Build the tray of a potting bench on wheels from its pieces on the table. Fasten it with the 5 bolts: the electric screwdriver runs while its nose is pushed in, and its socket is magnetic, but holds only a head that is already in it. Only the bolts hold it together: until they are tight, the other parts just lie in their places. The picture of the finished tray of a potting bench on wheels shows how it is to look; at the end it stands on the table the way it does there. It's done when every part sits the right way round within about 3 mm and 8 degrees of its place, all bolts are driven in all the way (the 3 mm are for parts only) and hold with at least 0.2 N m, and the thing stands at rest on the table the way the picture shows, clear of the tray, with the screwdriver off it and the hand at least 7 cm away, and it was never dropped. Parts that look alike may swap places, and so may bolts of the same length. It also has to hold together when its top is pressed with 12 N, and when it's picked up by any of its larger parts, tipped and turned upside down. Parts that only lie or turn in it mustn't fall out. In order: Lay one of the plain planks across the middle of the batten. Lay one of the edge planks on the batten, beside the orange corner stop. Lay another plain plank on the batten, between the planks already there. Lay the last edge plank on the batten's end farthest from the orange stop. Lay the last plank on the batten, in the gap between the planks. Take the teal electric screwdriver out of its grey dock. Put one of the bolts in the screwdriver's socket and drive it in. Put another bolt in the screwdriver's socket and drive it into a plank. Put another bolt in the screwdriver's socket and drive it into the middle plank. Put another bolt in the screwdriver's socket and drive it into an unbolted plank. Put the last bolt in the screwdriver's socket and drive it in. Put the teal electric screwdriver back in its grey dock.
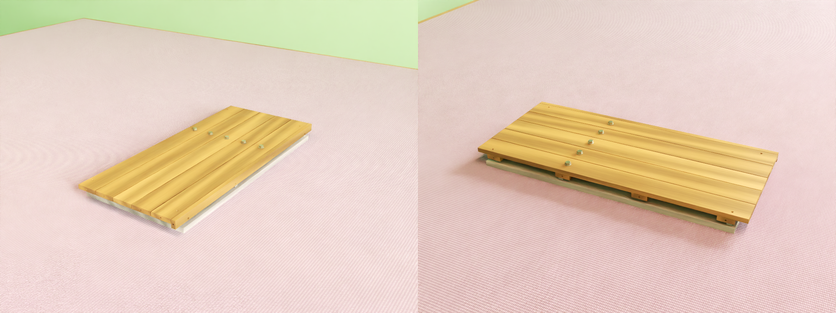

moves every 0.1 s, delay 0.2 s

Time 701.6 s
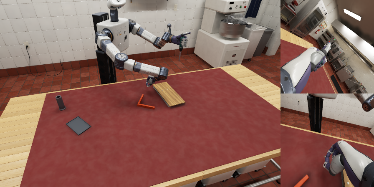C536 R508690541455589495488500599000t518541606i519554607m507545563r490543556l478542551e460633535 L573604558498496400400508502000t566405579i522456577m505459575r489461574l471455576e541649677

R504492513501512510500 L471477481501507500500
R503493511501513510500 L469479481501507499500e500483483
R502494510501512510500 L469480481501506499500
R503494510501513510500e504500503 L469480482501505500500e498483482
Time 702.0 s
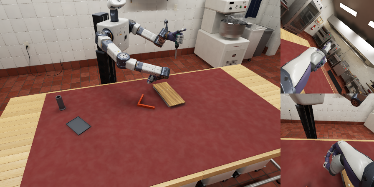C536 R510686546443582504505499600000t518541606i519554607m507545563r490543556l478542551e463633537 L561595550488497401401508512000t566405579i522456577m505459575r489461574l471455576e542643671

R504494511502513510500 L471480483501504500500i500500496
R504494511503513510500 L475482486500504500500
R504494511504513510500 L479485487e496488486
R504494510503513509500 L484488490
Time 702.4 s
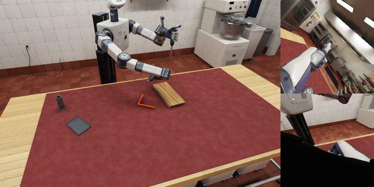C536 R511683550434574516522499597000t518541606i519554607m507545563r490543556l478542551e464634538 L549588543481497402402508519000t566405579i522456577m505459575r489461574l471455576e541637664

R505495509503513509500 L486490492501501499500
R504495509504512508500 L490493495
R503496508504512508500 L493495496
R503496507504511507500 L497497498
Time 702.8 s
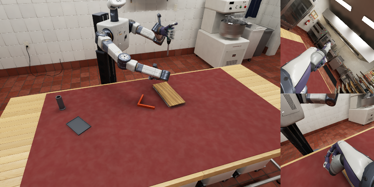C536 R512681555430565529537499593000t518541606i519554607m507545563r490543556l478542551e464635539 L542583539479497402403508521000t566405579i522456576m505459575r489461574l471455576e539633659

R503497505504510507500
R504496505505509506500 L499499500
R504496505505509506500
R503496506505509506500
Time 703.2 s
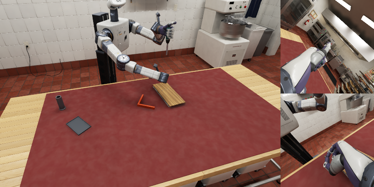C536 R514678558429554545552498585000t518541606i519554607m507545563r490543556l478542551e462638538 L540582538478497402403509522000t566405579i522456576m505459575r489461574l471455576e539632657

R503496506504509506500
R504496505504509505500
R504496504504509505500
R504497504505509505500
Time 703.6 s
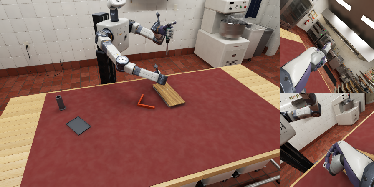C536 R515677561431546556563498578000t518541606i519554607m507545563r490543556l478542551e460640538 L540582538478497402403509522000t566405579i522456576m505459575r489461574l471455576e539632657

R504496503505508505500
R505496501505508504500
R505496501505508504500
R505497501505509504500
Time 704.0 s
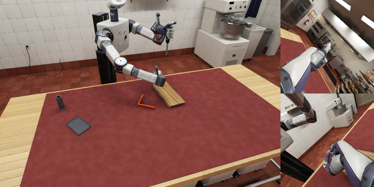C536 R517675563436537567571498570000t518541606i519554607m507545563r490543556l478542551e457642537 L540582538478497402403509522000t566405579i522456576m505459575r489461574l471455576e539632657

R505497501505508504500
R506497501505508504500
R506496501505508504500
R506496500505508503500
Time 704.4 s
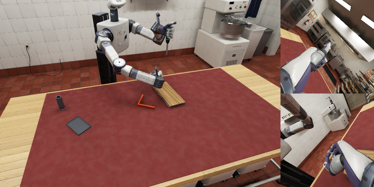C536 R519673563442529576579497561000t518541606i519554607m507545563r490543556l478542551e455644536 L540582538478497402403509522000t566405579i522456576m505459575r489461574l471455576e539632657

R505495500505508503500e492510500
R506496499505508503500
R506496499505508503500
R506495498506507503500e493509500
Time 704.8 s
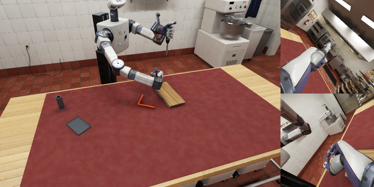C536 R522672564448522582584497554000t518541606i519554607m507545563r490543556l478542551e452646535 L540582538478497402403509522000t566405579i522456576m505459575r489461574l471455576e539632657

R506495498506507503500
R506496498505508503500
R506497497505508502500e493510502
R506497497506508502500
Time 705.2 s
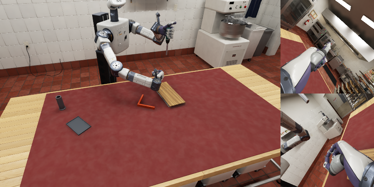C536 R525669563457513589590497544000t518541606i519554607m507545563r490543556l478542551e449650536 L540582538478497402403509522000t566405579i522456576m505459575r489461574l471455576e539633657

R506498497506507502500
R506497497505507502500e494510502
R506497497505507502500
R505496497506507501500
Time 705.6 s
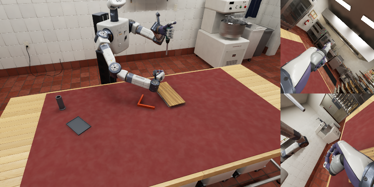C536 R528668562466505594594497534000t518541606i519554607m507545563r490543556l478542551e447653536 L540582538478497402403509522000t566405579i522456576m505459575r489461574l471455576e539632657

R505496496506507501500e493510503
R506497496505507501500
R507497497505507502500e495511505
R508496496506507501500
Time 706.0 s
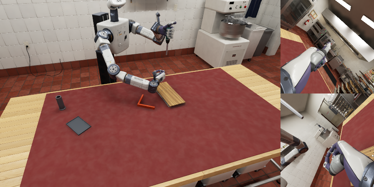C536 R530666561475497597597497525000t518541606i519554607m507545563r490543556l478542551e444657537 L540582538478497402403509522000t566405579i522456576m505459575r489461574l471455576e539632657

R509496496506508501500
R509495496506507501500e497509506
R509495496505507501500
R509495496505507500500
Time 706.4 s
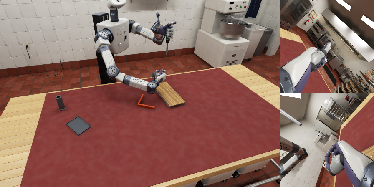C536 R534664559485490598599497515000t518541606i519554607m507545563r490543556l478542551e443660539 L540582538478497402403509522000t566405579i522456576m505459575r489461574l471455576e539632657

R509495495505507500500e500508507
R510494494505506500500e503510510
R511494494504505501500
R512494494503503500500e511502508
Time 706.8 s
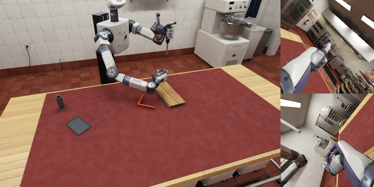C536 R538662558494483598600497505000t518541606i519554607m507545563r490543556l478542551e442663541 L540582538478497402403509522000t566405579i522456576m505459575r489461574l471455576e539632657

R512494495
R507497498
hold
hold
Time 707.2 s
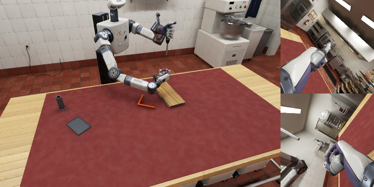C536 R543660555499479598600496501000t518541606i519554607m507545563r490543556l478542551e446665544 L540582538478497402403509522000t566405579i522456576m505459575r489461574l471455576e539632657

hold
hold
hold
hold
